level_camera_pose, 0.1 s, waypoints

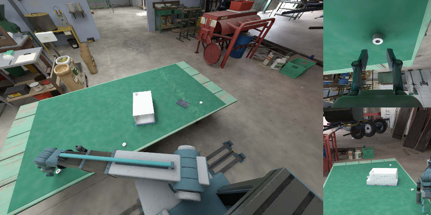R -666 752 139, -50 86 -7, 14 0 -99, 44. Base. Head -28 50. Camera 806, 0 76 65, 100 0 0
R334688285450586493514500401044 B500500500 E500500

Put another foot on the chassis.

R334696284 B500501500
